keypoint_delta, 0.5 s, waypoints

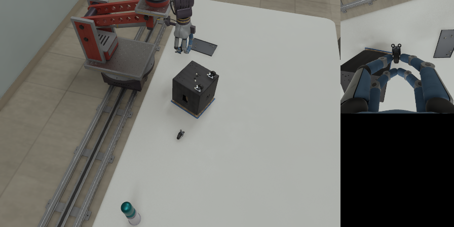R 66 809 881, 7 100 -4, 44 1 90, 14, tips 18 -16 146, 18 13 146, -18 5 145, -18 -6 145. Base. Camera 1001, 0 84 54, 100 0 0

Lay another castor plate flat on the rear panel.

R502455364500499511495499483t500508497i500487495m500490495r500511495 B500500500
